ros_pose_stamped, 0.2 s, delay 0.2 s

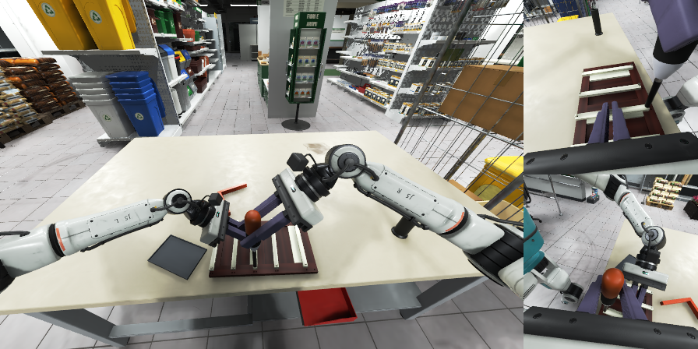R 389 13 188, -13 75 -64, 99 17 -1, 35. L 471 -5 38, -3 -74 -67, -100 3 0, 8. Base. Head -4 38. Camera 156 -6 539, 79 -6 -61, -7 -100 0
right_pose: {position: {x: 0.3892, y: 0.0130, z: 0.1879}, orientation: {x: -0.585, y: -0.692, z: -0.271, w: 0.325}}
right_gripper: {position: 0.0354}
left_pose: {position: {x: 0.4715, y: -0.0052, z: 0.0382}, orientation: {x: 0.635, y: -0.656, z: 0.283, w: 0.294}}
left_gripper: {position: 0.0080}
base: {forward: 0.0000, left: 0.0000, turn_left: 0.000}
head: {pan: -0.071, tilt: 0.662}

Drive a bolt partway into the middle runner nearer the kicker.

right_pose: {position: {x: 0.3892, y: 0.0121, z: 0.1840}, orientation: {x: -0.586, y: -0.692, z: -0.268, w: 0.325}}
right_gripper: {position: 0.0257}
left_pose: {position: {x: 0.4717, y: -0.0054, z: 0.0372}, orientation: {x: 0.635, y: -0.656, z: 0.282, w: 0.294}}
left_gripper: {position: 0.0090}
base: {forward: 0.0000, left: -0.0001, turn_left: 0.000}
